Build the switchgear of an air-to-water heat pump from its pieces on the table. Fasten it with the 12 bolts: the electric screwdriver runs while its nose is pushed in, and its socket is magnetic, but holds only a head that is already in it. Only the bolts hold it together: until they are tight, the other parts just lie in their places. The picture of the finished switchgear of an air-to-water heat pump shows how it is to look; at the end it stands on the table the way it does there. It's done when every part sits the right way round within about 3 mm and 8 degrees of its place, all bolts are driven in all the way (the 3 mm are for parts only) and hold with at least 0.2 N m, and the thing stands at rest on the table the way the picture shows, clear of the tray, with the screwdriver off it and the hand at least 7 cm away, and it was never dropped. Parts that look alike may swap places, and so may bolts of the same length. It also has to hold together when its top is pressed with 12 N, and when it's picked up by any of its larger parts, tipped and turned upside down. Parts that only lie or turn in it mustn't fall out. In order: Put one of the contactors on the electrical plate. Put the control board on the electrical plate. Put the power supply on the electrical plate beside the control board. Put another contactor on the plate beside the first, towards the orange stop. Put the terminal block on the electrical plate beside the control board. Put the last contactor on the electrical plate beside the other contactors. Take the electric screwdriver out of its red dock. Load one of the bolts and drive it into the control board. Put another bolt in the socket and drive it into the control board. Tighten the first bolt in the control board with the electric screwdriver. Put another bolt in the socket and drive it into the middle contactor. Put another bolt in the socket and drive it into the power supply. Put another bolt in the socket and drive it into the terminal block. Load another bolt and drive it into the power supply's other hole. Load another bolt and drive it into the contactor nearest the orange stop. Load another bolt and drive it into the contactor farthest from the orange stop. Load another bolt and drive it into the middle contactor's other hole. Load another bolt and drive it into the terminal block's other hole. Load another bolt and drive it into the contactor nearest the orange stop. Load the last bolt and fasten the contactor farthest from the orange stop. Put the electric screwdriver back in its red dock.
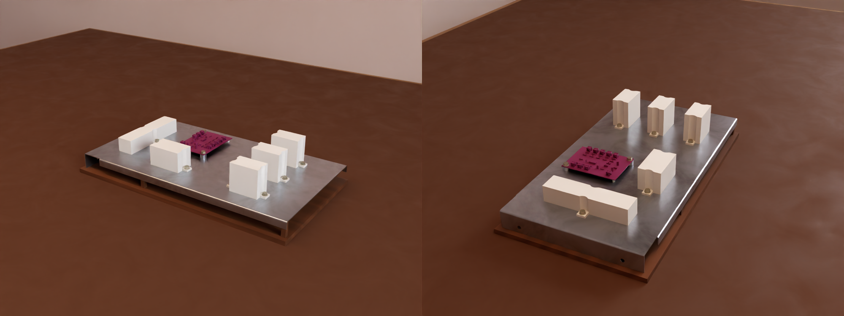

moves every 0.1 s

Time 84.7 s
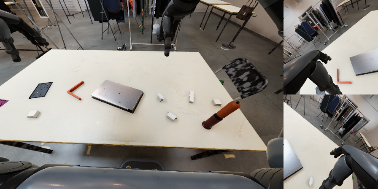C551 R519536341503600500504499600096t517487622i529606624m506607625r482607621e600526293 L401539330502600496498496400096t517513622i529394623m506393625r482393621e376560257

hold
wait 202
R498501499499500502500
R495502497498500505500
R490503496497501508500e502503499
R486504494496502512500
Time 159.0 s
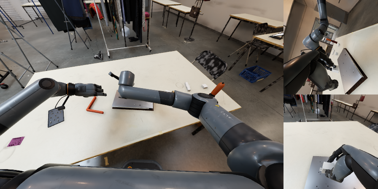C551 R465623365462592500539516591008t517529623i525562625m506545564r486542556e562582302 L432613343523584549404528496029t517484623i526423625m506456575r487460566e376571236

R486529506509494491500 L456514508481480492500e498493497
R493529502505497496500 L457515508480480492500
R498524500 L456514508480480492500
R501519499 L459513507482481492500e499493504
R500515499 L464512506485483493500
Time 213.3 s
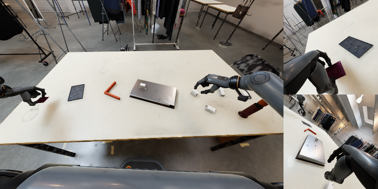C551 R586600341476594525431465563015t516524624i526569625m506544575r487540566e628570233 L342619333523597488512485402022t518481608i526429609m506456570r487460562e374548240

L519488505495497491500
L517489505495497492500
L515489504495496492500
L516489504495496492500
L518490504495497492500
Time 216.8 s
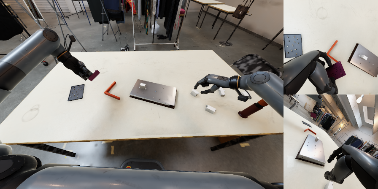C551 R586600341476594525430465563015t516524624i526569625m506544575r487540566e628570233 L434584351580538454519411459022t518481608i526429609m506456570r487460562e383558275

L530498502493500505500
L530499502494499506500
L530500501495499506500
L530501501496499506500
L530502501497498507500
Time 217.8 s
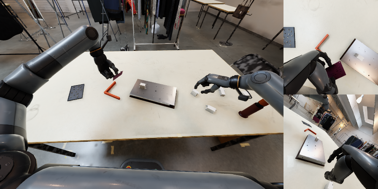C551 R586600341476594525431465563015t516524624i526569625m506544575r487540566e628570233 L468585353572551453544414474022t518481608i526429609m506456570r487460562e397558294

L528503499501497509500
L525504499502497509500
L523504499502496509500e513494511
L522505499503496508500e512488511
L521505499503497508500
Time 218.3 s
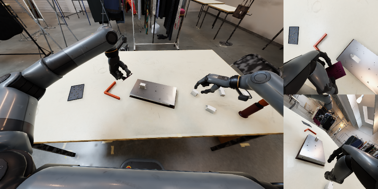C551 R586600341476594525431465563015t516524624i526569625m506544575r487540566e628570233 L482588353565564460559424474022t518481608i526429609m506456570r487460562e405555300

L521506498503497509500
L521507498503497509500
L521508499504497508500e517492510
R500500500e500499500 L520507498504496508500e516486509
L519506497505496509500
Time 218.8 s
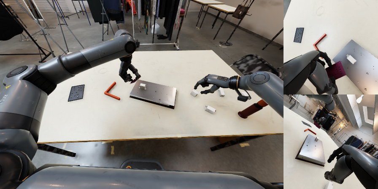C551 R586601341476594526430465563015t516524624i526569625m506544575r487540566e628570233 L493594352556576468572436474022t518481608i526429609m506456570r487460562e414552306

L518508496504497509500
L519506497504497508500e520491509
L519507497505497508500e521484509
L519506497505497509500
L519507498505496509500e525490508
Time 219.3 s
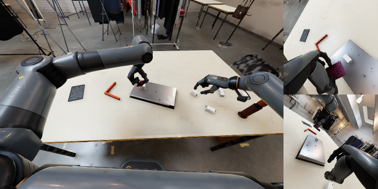C551 R586601341476594525430465563015t516524624i526569625m506544575r487540566e628570233 L503599351544587477583451474022t518481608i526429609m506456570r487460562e425548311

Re500504500 L519506499504496508500e527486507
L518506499504497508500
L518507498505497509500e529491505
L519505498505497509500e532485503
L518505497505497509500e533484501
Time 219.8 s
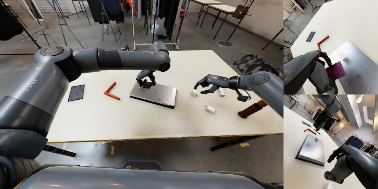C551 R586601341476594526430465563015t516524624i526569625m506544575r487540566e628570233 L513603351530595487592468476022t518481608i526429609m506456570r487460562e440540314

L518506497504497508500e534486499
L519506499504496508500e537486498
L520507499505496509500e540490496
L520507498505497509500e541492494
L520510497505497509500e543497491
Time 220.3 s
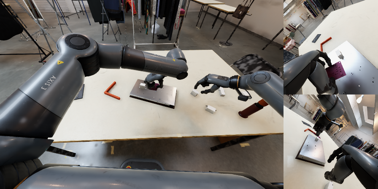C551 R586600341476594525431465563015t516524624i526569625m506544575r487540566e628570233 L523607350514599497597485480022t518481608i526429609m506456570r487460562e461534313

L521513498505496509500
L516511498504497507500
L507505499
hold
hold
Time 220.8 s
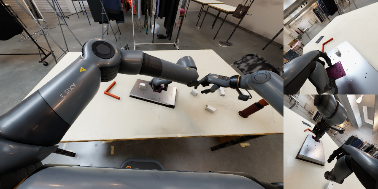C551 R586600341476594525431465563015t516524624i526569625m506544575r487540566e628570233 L529611350504600502599496484022t518481608i526429609m506456570r487460562e474536309

hold
L501500500
L502507500500500501500e507502498
L504518500501500502500
L504524500501500502500
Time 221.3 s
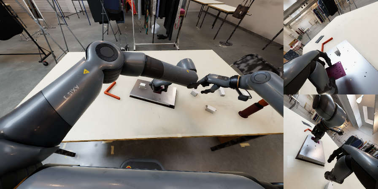C551 R586600341476594525431465563015t516524624i526569625m506544575r487540566e628570233 L530615350503600503599497484022t518481608i526429609m506456570r487460562e476538309

L502523499
L501518500
L500514500
L500509500
hold
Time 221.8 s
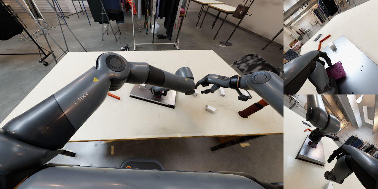C551 R586600341476594525431465563015t516524624i526569625m506544575r487540566e628570233 L531624350502600503599498484022t518481608i526429609m506456570r487460562e479545308

hold
hold
hold
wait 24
L500500499503500500500
L500501499506501500500
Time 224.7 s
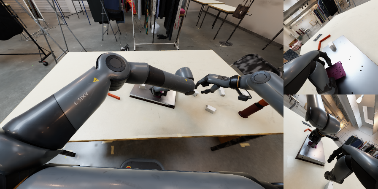C551 R586600341476594525431465563015t516524624i526569625m506544575r487540566e628570233 L531624350502600505599499484022t518481608i526429609m506456570r487460562e479544308

L500501499508502500500
L500501498508503500500
hold
L500500499
hold
hold
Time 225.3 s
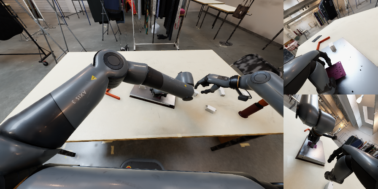C551 R586600341476594525431465563015t516524624i526569625m506544575r487540566e628570233 L531625350503599514598500480022t518481608i526429609m506456570r487460562e477543308

hold
hold
L500500500
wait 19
L500501500
L500503501500500499500
L499504501
L499503501
L500502500
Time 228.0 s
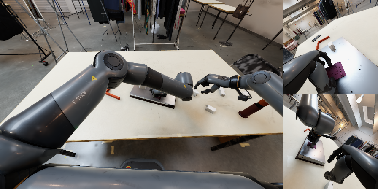C551 R586600341476594525431465563015t516524624i526569625m506544575r487540566e628570233 L531626350503599514598499480022t518481608i526429609m506456570r487460562e477543308

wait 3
Li500504499
hold
L500500499
Li500503499
Li500500499
Lt500501500i500498500
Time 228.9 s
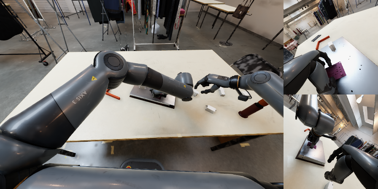C551 R586600341476594525431465563015t516524624i526569625m506544575r487540566e628570233 L531626350504599514598499480022t518481608i526430609m506456570r487460562e477543308

Lt500502500i500497500
Lt500504500i500495500m500500501r500500501
Li500495500m500500502
Lr500500501
Lt500502500r500500501
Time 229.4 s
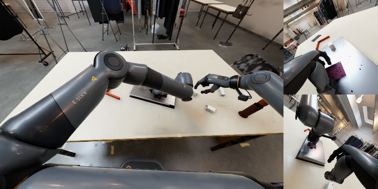C551 R586600341476594525431465563015t516524624i526569625m506544575r487540566e628570233 L531626350503599514598499480029t517484608i527424609m506456571r487460563e477544308

L500499500
L500495499
L500490499t500500501m500500501e499490500
Re500499500 L500483499t500499500m500500502r500500502
L500478499m500500502e496485500
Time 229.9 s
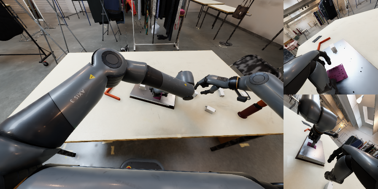C551 R586601341476594525430465563015t516524624i526569625m506544575r487540566e628570233 L531622349503599514598499480029t517485608i527424609m506456573r487460565e477541309

L500480499500500500500t500499499m500500502r500500502
L501482499
L499492499m500500501
hold
L500500500
hold
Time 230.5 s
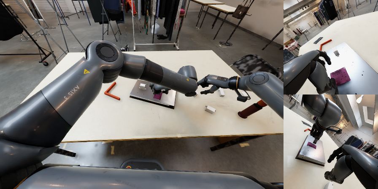C551 R586601341476594525431465563015t516524624i526569625m506544575r487540566e628570233 L531617349504599514598499480028t518484607i527423609m506456575r487460566e475537309

hold
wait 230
R500496500 L500499498498501499500
R500491500 L501498495495503497500
R500483500 L503496491491506494500
R500474500 L506494487486509491500
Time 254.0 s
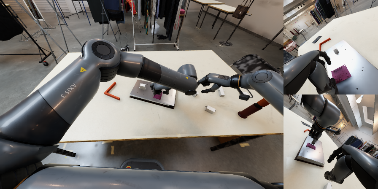C551 R586598341476594526431465563015t516524624i526569625m506544575r487540566e628569233 L532616347508599507597493476028t518484607i527423609m506456575r487460566e472536310

R500465502 L508493482481512488500
R501460503e503484507 L509492479478514487500
R502461502 L510490479477516485500
R501467500 L510488482477516483500
R500475499 L508485485479516481500
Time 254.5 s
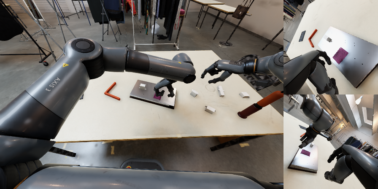C551 R587579342476594525430465563015t516524624i526569625m506544575r487540566e629563236 L537609334529589464582457461028t518484607i527423609m506456575r487460566e460537313

R500482499 L506481487481517480500
R500490499 L503478490483517478500
L499477494485516476500
L494476498488516474500
L490474501491515473500e464512499
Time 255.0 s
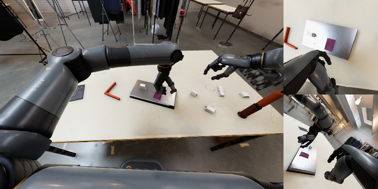C551 R587574341476594525430465563015t516524624i526569625m506544575r487540566e629561236 L537595329544557430541419459028t518484607i527423609m506456575r487460566e444543315

L484474504494514472500
R500500499 L479475508497513471500
L473478512501512470500
R500500500 L466481516505511470500
L460485519509509472500
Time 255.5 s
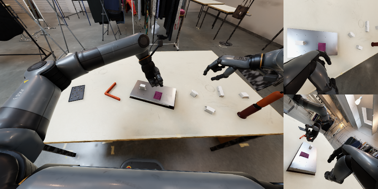C551 R587575341476594525431465563015t516524624i526569625m506544575r487540566e629562236 L523582333548531418483411457028t518484607i527423609m506456575r487460566e422553310

L455487520513507474500e457515479
L453491519515505477500
L453495517516504480500
L452498514517503483500
L451500512518502486500
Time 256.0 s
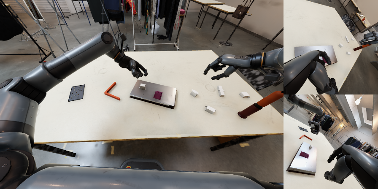C551 R587574341476594525431465563015t516524624i526569625m506544575r487540566e629562236 L497579343554534423448442438028t518484607i527423609m506456575r487460566e401560297

L450503508519501489500e469505470
Re501497499 L450508506520501491500
L450509505520501493500
L451508505520500495500
L452508503521500497500e480496468
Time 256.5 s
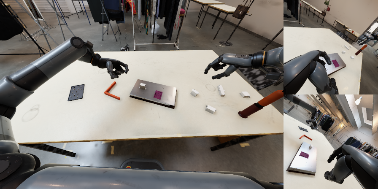C551 R587572341476594525431465563015t516524624i526569625m506544575r487540566e630560236 L470583347560552438440477423028t518484607i527423609m506456575r487460566e386561280

L452509501522500499500
L451510500521500501500
L450512499521501503500
L450512496521501505500e487488468
Re500503501 L452514493522501507500
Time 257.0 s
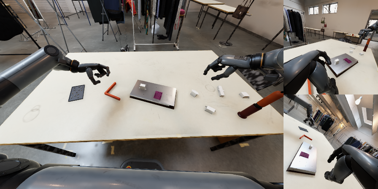C551 R587574341476594525431465563015t516524624i526569625m506544575r487540566e630560235 L443592348557574464440508420028t518484607i527423609m506456575r487460566e377559261

L453512492522502508500e490484468
L453510493522503510500
L452508495523504512500
L452510495523504514500
L457510495520504514500
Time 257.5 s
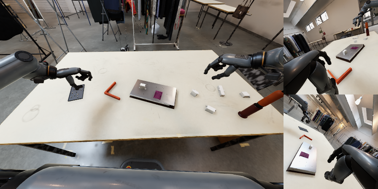C551 R587573341476594525430465563015t516524624i526569625m506544575r487540566e630560236 L416597347539592498433528431028t517484607i527423609m506456575r487460566e374550245

L463509494517503512500e498498479
Re500500500 L473507495513502509500
L482506496508502506500e500505488
Re500504501 L491505497504501503500
Le500498498
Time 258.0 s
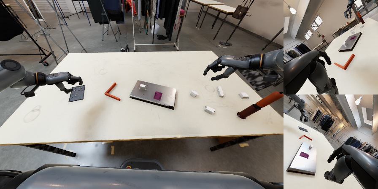C551 R587574341476594526430465563015t516524624i526569625m506544575r487540566e629561236 L402602346526595518426531440028t517484607i527423609m506456575r487460566e373553237

L500502499
L500498501
hold
hold
B500500498
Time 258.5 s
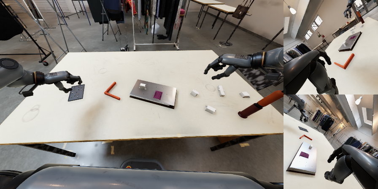C551 R587573341476594525430465563015t516524624i526569625m506544575r487540566e630561236 L401601345526595517426531440028t518484607i527423609m506456575r487460566e373551237

R503500498500501500500 L503500502500501500500 B500500493
R507500495500502500500 L508500505500502500500 B500500484
R512500491500503500500 L513500509500503500500 B500500475
R516500489500503500500 L517499511500503501500 B500500467
R517500488500503500500 L517499511500503501500 B500500460
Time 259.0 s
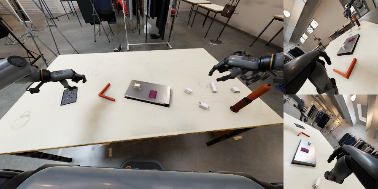C551 R592573337477594527433465566015t516524624i526569625m506544575r487540566e629563234 L407601350526595516423530444028t518484607i527423609m506456575r487460566e373551240

R515500488500503500500 L516500511500503500500 B500500453
R513500489500503500500 L515500510500503500500e502514513 B500500447
R513500490499503500500 L515500509500503500500 B500500441
R512500490500503500500e498508491 L514500508501503500500 B500500436
R511501490500503500500 L513500508501503500500 B500500430
